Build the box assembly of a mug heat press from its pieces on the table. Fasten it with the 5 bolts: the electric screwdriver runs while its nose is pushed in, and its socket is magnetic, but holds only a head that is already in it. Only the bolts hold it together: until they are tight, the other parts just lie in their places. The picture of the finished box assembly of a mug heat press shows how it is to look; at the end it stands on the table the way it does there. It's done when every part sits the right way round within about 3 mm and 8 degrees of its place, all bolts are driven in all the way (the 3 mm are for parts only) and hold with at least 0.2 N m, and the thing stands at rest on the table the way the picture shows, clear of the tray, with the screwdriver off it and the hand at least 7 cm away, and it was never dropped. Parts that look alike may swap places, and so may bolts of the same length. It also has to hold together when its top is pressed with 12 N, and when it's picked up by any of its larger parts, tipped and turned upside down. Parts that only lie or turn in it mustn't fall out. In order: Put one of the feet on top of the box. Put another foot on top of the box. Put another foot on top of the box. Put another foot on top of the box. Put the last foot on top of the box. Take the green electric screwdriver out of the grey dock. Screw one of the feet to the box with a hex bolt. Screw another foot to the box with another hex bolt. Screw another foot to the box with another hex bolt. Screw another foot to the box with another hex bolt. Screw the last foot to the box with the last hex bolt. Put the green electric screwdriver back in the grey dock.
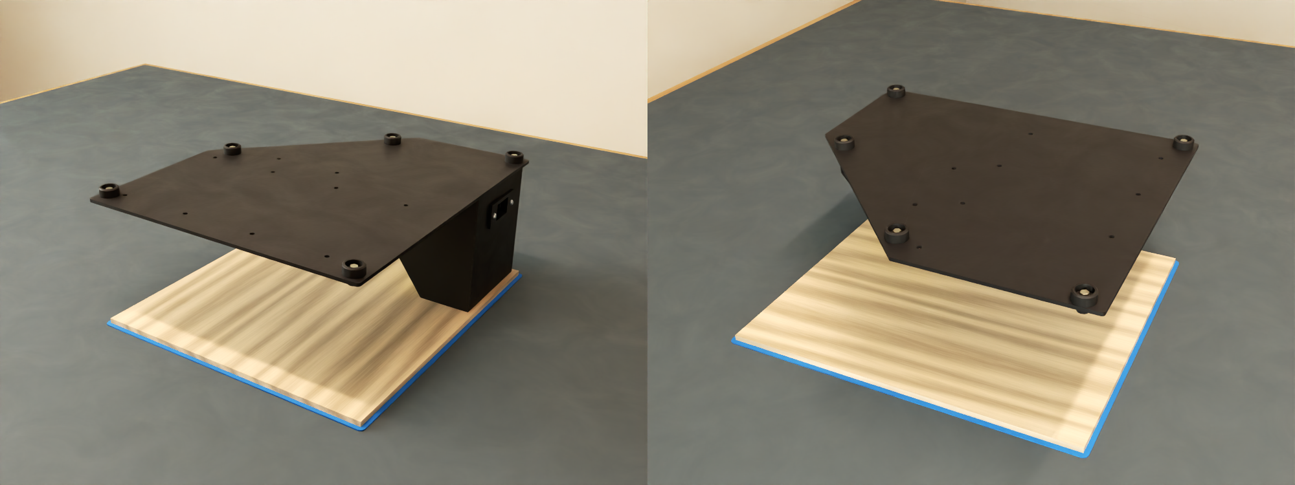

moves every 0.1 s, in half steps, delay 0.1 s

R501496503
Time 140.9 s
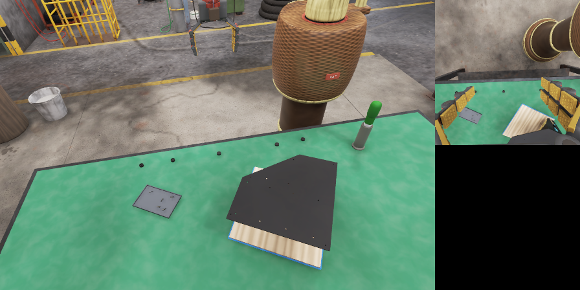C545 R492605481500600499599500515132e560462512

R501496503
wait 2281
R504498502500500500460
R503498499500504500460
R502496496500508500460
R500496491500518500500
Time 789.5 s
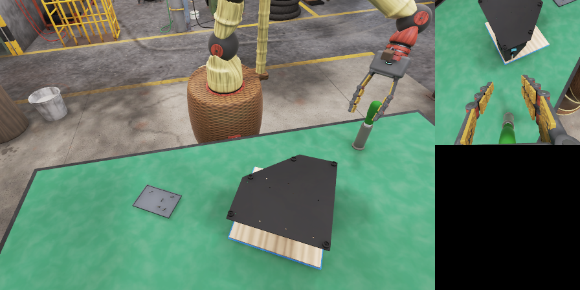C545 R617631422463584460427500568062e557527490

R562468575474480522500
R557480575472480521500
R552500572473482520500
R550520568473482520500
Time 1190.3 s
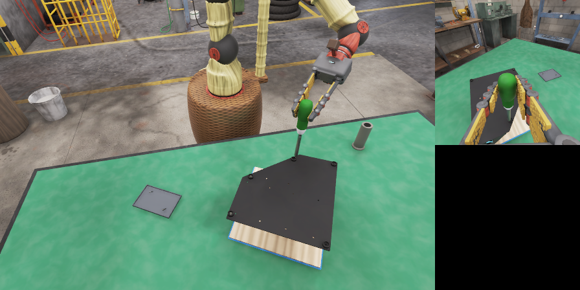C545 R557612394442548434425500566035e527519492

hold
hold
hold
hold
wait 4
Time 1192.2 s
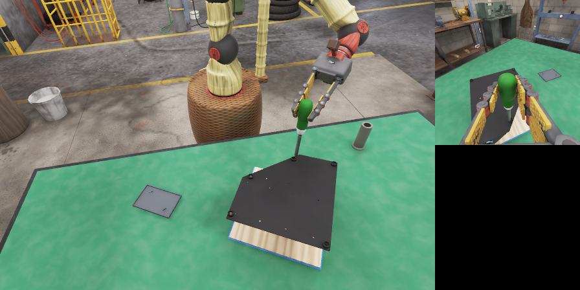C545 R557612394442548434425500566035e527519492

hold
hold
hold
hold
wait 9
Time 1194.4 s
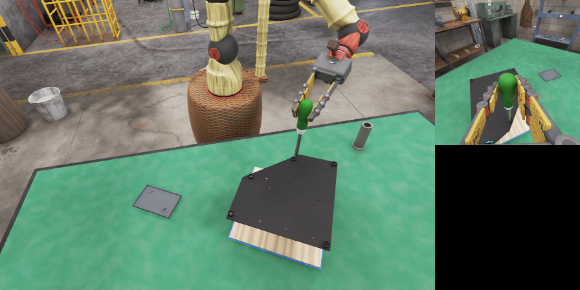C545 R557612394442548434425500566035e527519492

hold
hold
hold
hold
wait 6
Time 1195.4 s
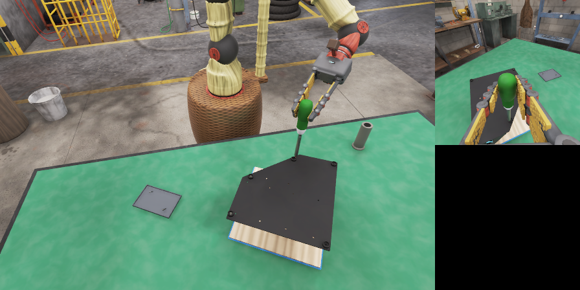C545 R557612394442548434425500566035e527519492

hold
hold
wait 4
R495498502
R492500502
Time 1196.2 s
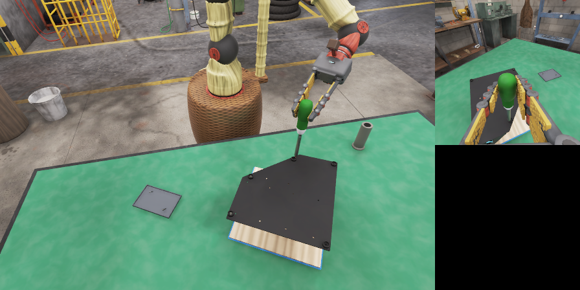C545 R557612394442548434425500566035e527519492

R492500502
R495500502
R496500503
R498502504
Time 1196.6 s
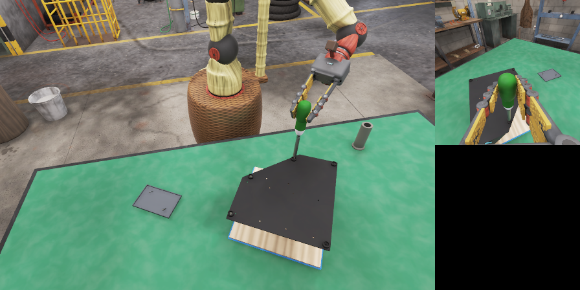C545 R556613394442548434425500566035e527519492

R498500504
R498500504
hold
R496500503
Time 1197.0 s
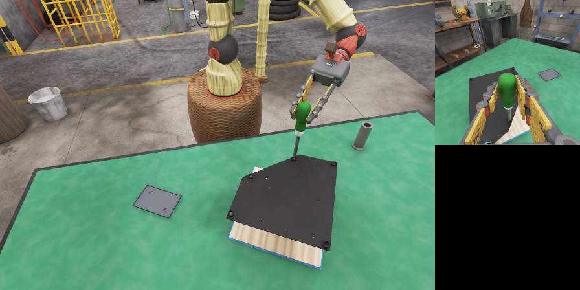C545 R556614395442548434425500566035e528519492

hold
R497500501
hold
hold
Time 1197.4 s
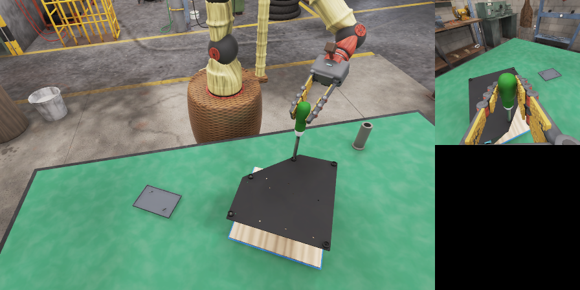C545 R556614395442548434425500566035e528519491

hold
hold
hold
hold
hold
hold
hold
hold
hold
hold
hold
hold
R496500503500500500500
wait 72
R497498501
R497496501
R497494501
R497492501
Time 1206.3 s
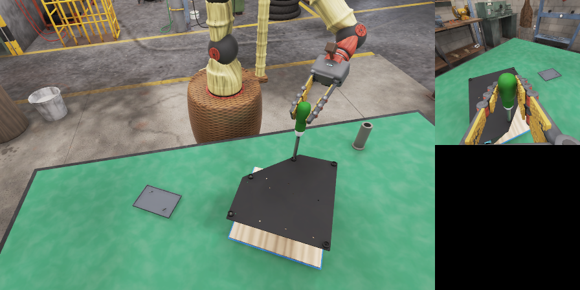C545 R556614394442548434425500566035e528519491

hold
R496494503
hold
R496498503
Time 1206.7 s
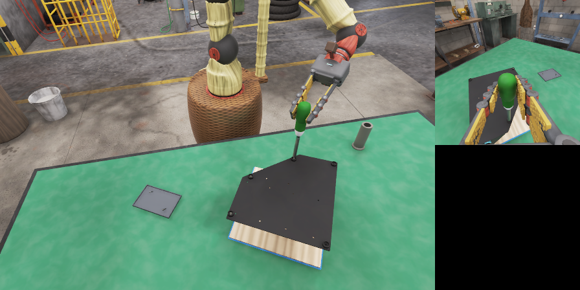C545 R556614394442548434425500566035e527519492

hold
R496500503
hold
hold
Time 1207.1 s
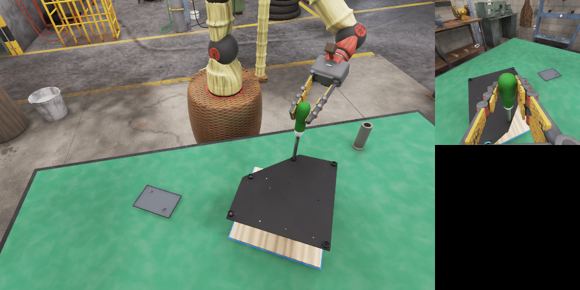C545 R555614394442548434425500566035e528519491

hold
R499496502
hold
hold
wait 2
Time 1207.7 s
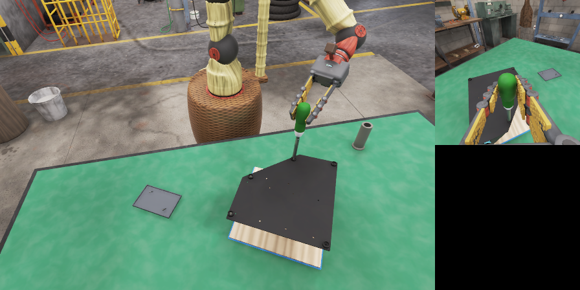C545 R556614394442548434425500566035e528519491

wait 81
R497498501
R497500501
hold
R498500504
R498500504
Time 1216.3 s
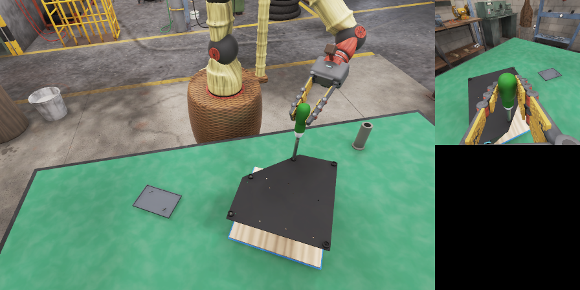C545 R556615394442548434425500566035e528519491

hold
hold
hold
hold
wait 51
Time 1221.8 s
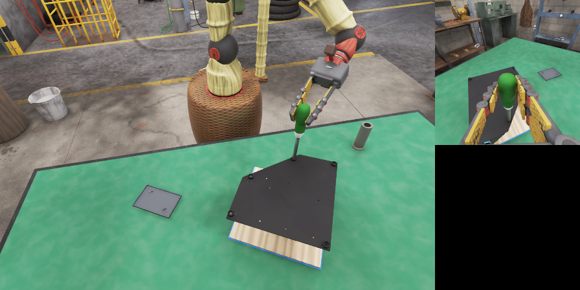C545 R556615394442548434425500566035e528520491

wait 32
R497500501
R499502502
R498504504
R498506504
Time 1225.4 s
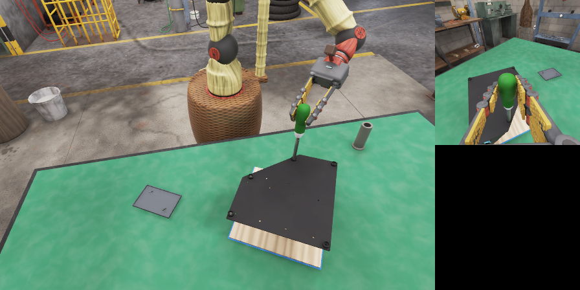C545 R556616394442548434425500566035e529520491

R496508503
R497508501
R496508500
hold
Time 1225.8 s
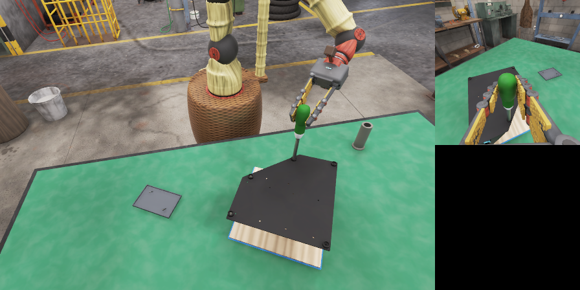C545 R556616394442547434425500566035e529520490

hold
hold
R497506501
hold
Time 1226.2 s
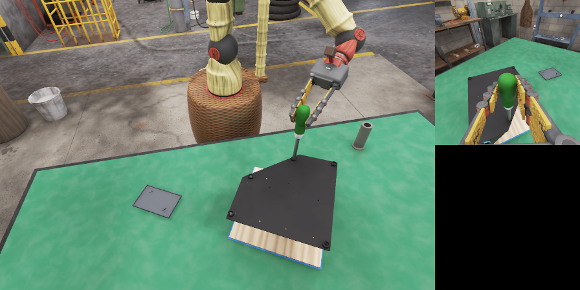C545 R556617394442548434425500566035e529520490

R496506503
R496506503
hold
hold
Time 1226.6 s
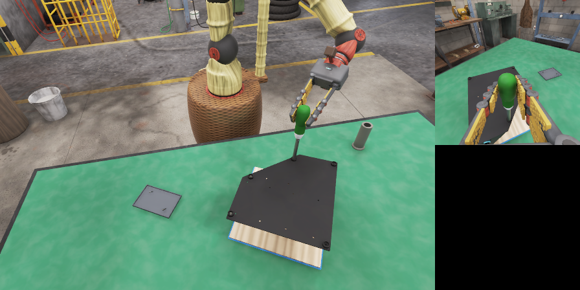C545 R556617394442547434425499566035e529520490

R496506500
hold
hold
R496506503
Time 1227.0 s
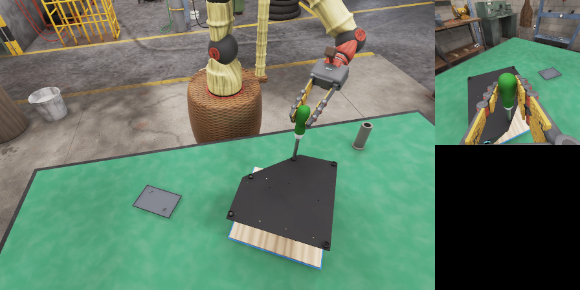C545 R556617394442548434425499566035e529520490

hold
hold
hold
hold
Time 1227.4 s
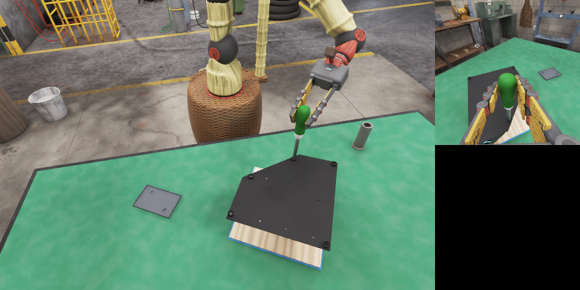C545 R556617394441548434425499566035e530520490

R496506503
hold
hold
hold
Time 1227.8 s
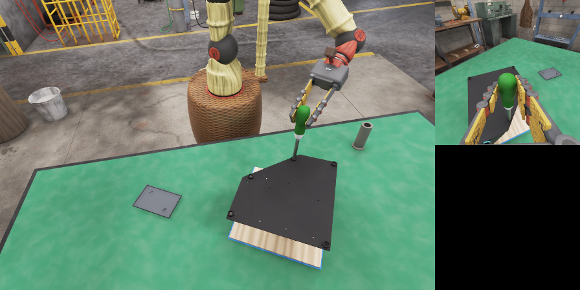C545 R556617394441547434425499566035e530520490

R497506501
hold
hold
hold
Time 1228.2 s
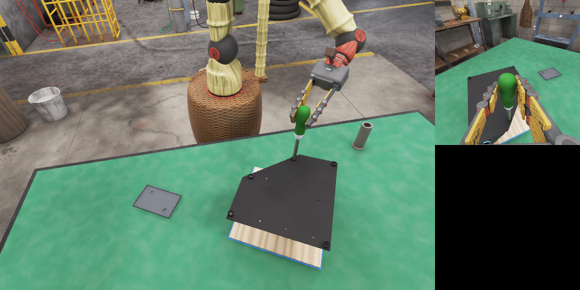C545 R556617394441547434425499566035e530520490

hold
hold
hold
R496506503
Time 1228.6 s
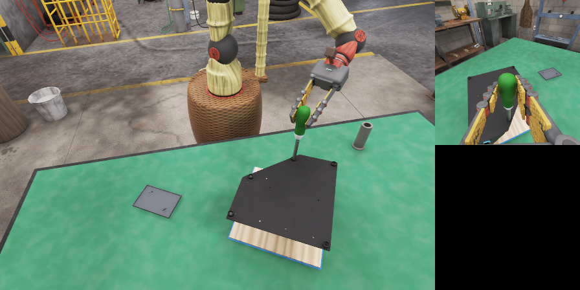C545 R556617394441547434425499566035e530521490

hold
hold
hold
hold
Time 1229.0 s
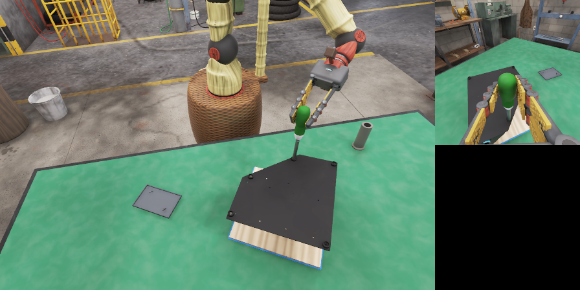C545 R556617394441547434425499566035e530521490

hold
hold
hold
hold
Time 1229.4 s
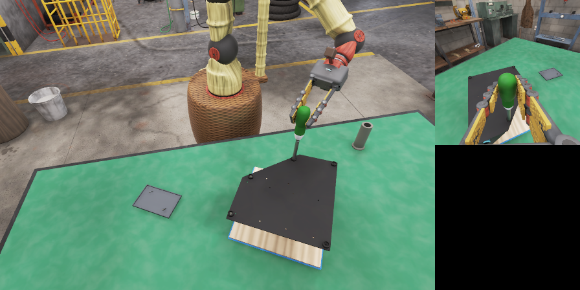C545 R556617394442547434425500566035e530520490

hold
hold
hold
hold
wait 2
